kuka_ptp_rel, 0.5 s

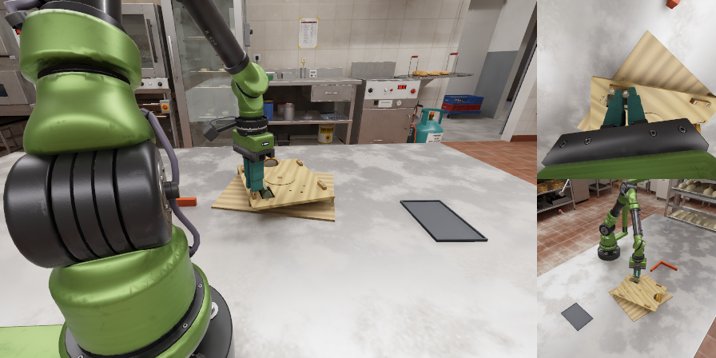R joints -17 26 -40 119 11 50 6, 343 -103 59, 0 0 -100, 83 55 0, 11. Camera -174 -122 314, 90 -2 -43, -3 -100 -1

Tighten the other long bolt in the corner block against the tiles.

PTP_REL {A1 8.78, A2 -2.27, A3 11.14, A4 -0.17, A5 -6.76, A6 -1.86, A7 -34.13}
